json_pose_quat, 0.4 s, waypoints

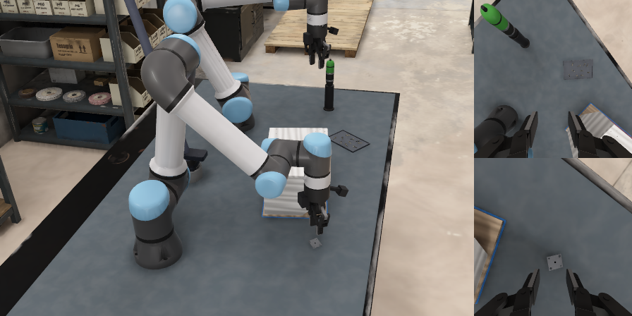R 521 -266 77, 0 0 -100, 56 -83 0, 40. L 399 402 319, 0 1 -100, 76 -65 0, 46. Camera 736 -1582 1143, -28 80 -53, 95 29 -6
{"right": {"position": [0.521, -0.266, 0.077], "rotation": [0.000, 0.956, 0.293, 0.002], "gripper": 0.040}, "left": {"position": [0.399, 0.402, 0.319], "rotation": [0.002, -0.908, -0.420, -0.003], "gripper": 0.046}}

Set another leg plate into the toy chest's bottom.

{"right": {"position": [0.517, -0.265, 0.072], "rotation": [0.002, 0.889, 0.458, 0.001]}}
